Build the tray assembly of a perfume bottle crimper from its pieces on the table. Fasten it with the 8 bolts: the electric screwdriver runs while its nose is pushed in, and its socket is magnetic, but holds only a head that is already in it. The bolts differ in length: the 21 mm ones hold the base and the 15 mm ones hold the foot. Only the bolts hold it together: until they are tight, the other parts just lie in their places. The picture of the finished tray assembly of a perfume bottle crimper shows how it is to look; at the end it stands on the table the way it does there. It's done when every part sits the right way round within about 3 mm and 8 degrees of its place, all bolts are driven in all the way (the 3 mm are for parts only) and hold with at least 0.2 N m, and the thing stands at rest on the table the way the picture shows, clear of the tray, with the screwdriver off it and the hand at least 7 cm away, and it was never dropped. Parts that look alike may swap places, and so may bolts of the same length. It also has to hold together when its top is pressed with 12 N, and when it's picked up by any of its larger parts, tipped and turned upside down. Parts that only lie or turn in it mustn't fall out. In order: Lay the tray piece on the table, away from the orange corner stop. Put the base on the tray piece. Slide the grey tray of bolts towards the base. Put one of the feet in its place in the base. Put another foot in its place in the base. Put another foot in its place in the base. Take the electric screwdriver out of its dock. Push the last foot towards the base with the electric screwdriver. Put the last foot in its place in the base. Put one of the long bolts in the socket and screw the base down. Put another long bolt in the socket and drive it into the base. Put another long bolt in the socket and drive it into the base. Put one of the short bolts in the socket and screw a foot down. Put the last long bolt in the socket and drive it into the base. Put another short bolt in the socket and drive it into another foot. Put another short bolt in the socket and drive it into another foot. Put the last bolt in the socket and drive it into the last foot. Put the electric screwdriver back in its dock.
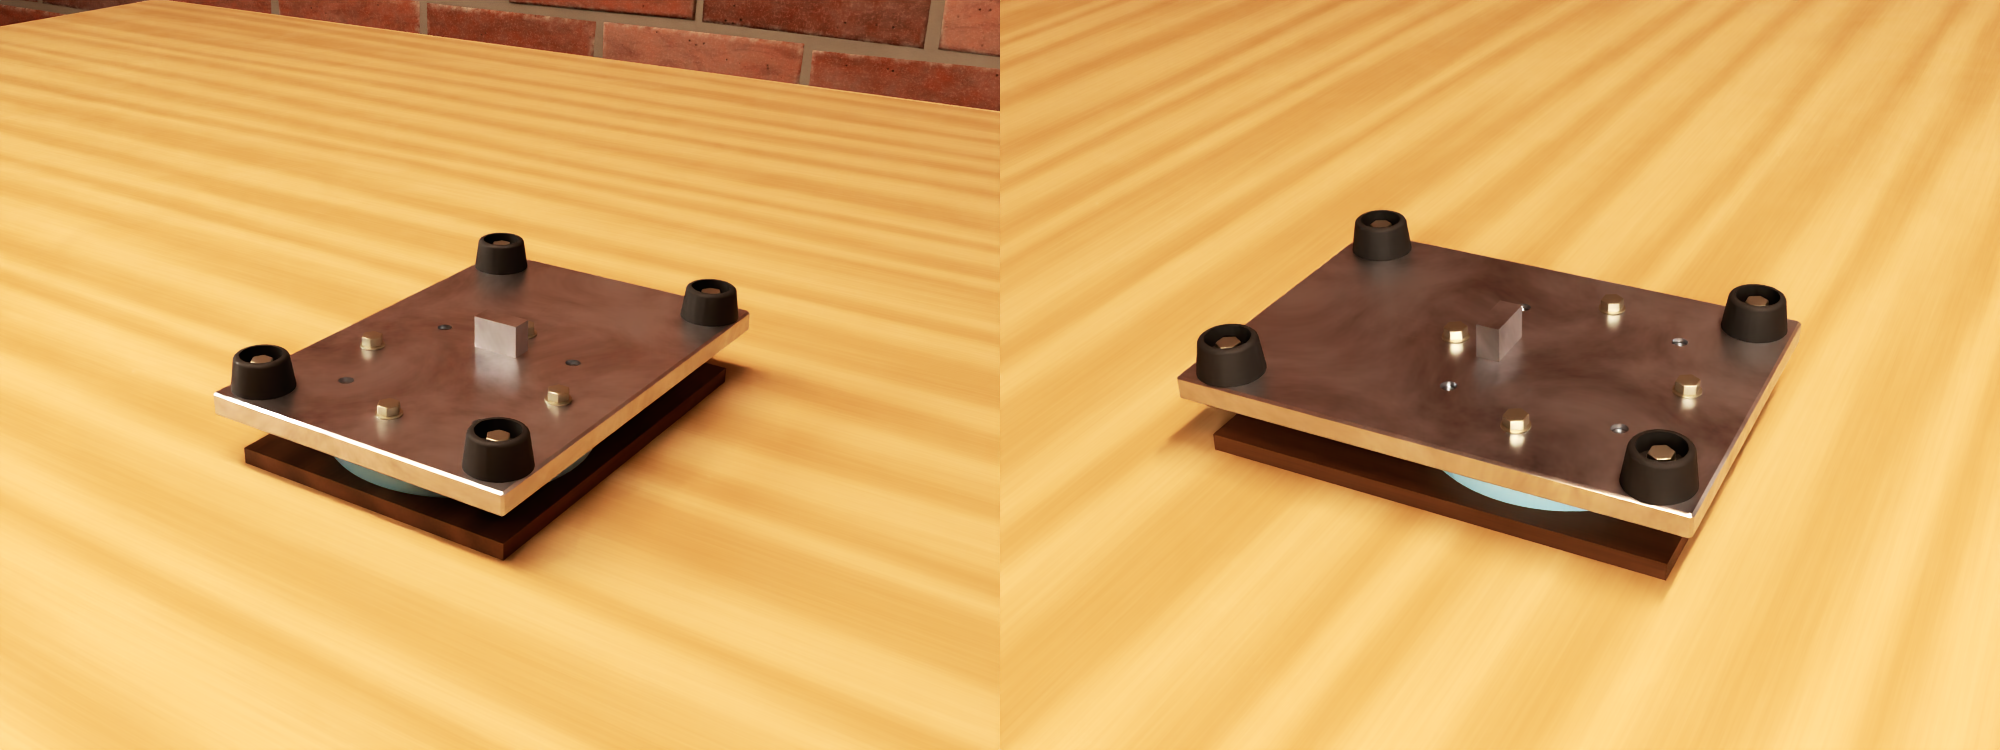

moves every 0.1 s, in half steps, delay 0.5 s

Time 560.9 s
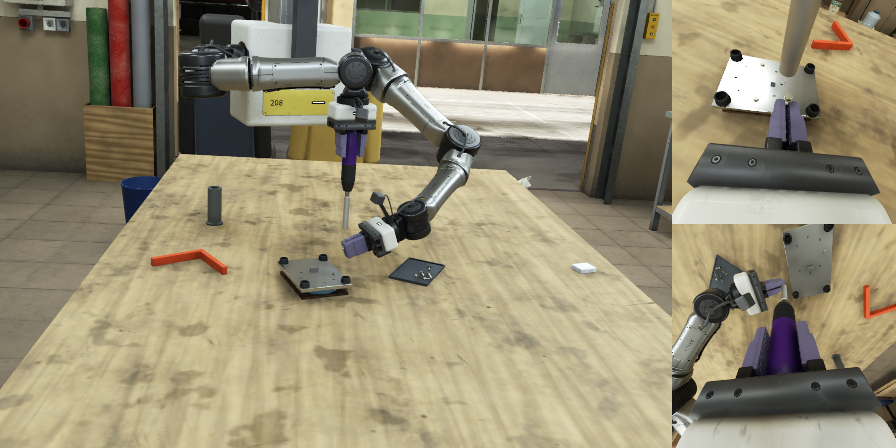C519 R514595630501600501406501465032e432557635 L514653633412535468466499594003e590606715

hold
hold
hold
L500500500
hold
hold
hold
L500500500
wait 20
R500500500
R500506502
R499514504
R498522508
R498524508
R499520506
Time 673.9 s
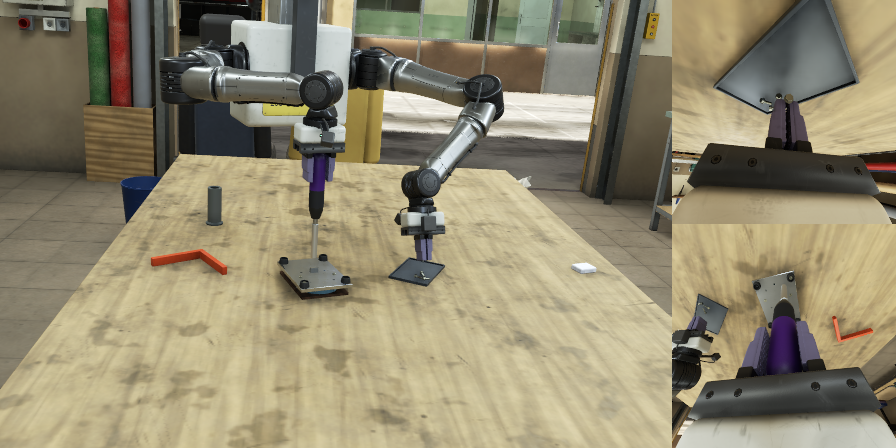C519 R500601604501600501406501465032e426559634 L563658646510594468596500529003e601569712

R537504515 L452486470531446534500
R524504510 L450488467528446538500
R512500503 L451494465523446541500
L451500463518446544500
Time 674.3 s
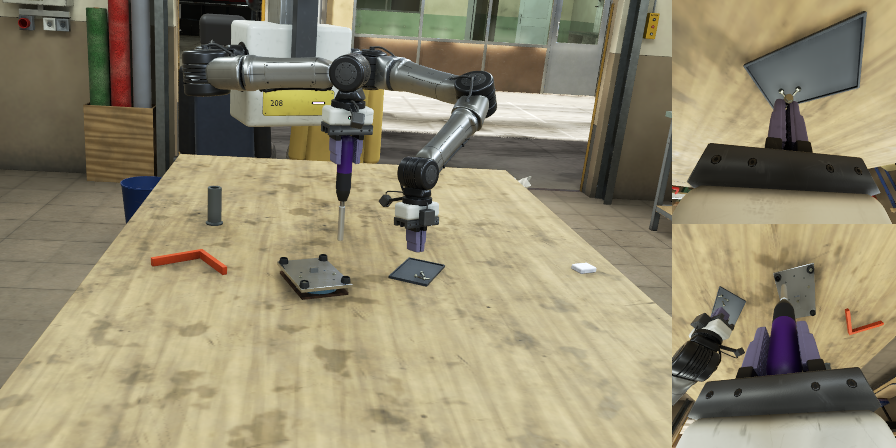C519 R514593609501600501406501465032e439556636 L555654640501600498579500562003e591571703

R500498500 L452506461514446545500
L450510461509446546500
L450510459505446547500
L453508457501446548500
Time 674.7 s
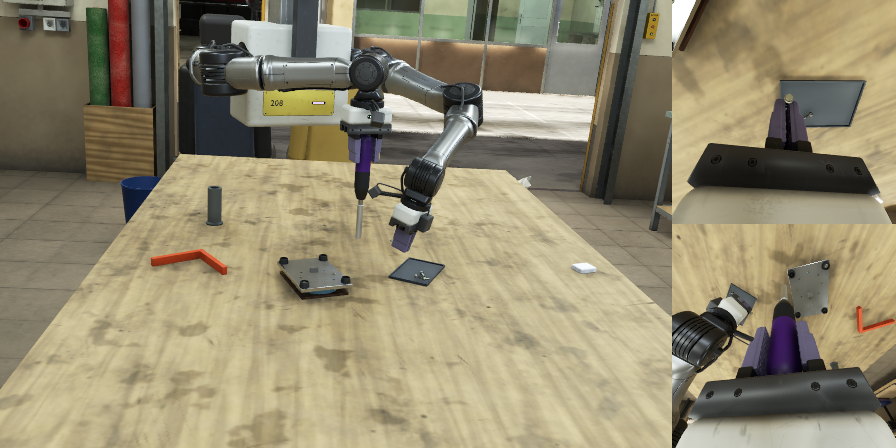C519 R521594612501600501406501465032e444556637 L544651634472595516548500588003e584579698

L457506456495448546500
L461506457491450543500
L471504468492460533500
L482502479495474521500
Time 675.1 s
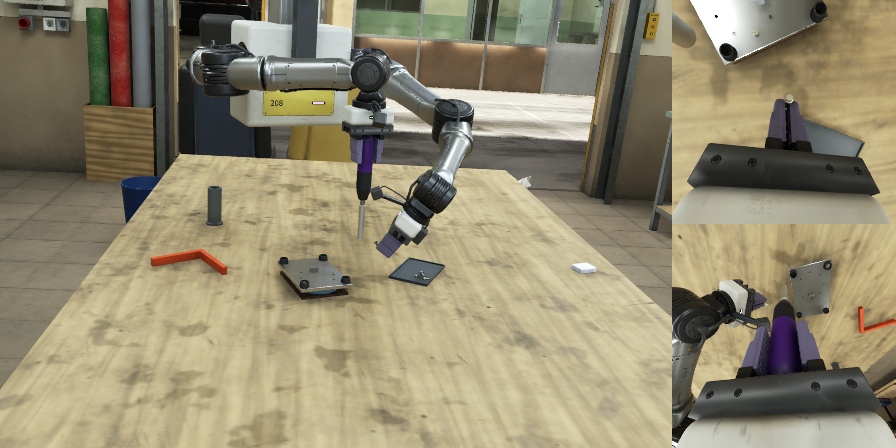C519 R521594612501600501406501465032e444556637 L533652626438578507510500599003e580591699

L493500488498486510500
hold
hold
hold
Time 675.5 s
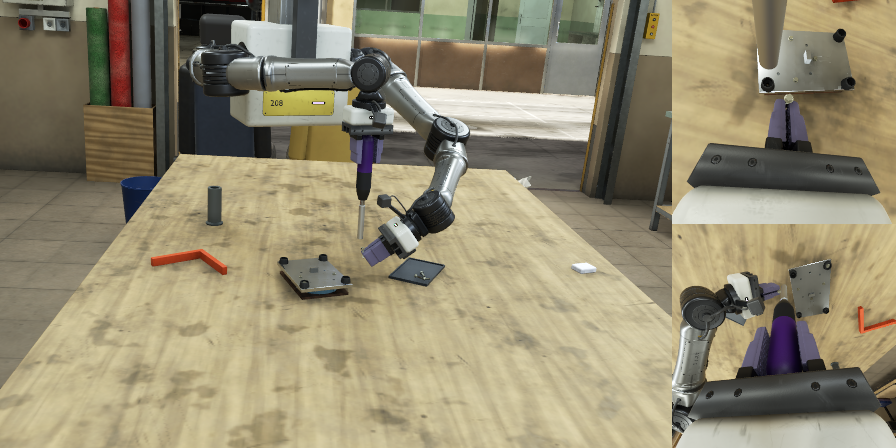C519 R521594612501600501406501465032e444556637 L524653617419554478474499597003e578602703

hold
hold
hold
hold
